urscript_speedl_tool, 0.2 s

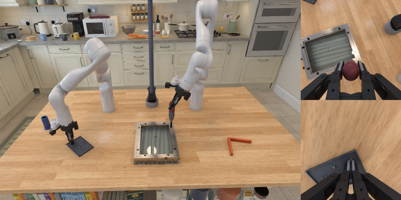R -478 770 817, 0 100 0, -41 0 91, 2. L 117 584 906, -40 90 15, 32 -1 95, 34. Camera 798, -1 52 86, 100 2 0

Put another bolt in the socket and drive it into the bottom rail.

speedl(in_tool([0.000, 0.000, 0.000, 0.00, 0.00, 0.00]), a=5) # right
rq_move(255) # right
speedl(in_tool([0.001, 0.000, -0.002, 0.00, -0.01, 0.01]), a=5) # left
rq_move(254) # left
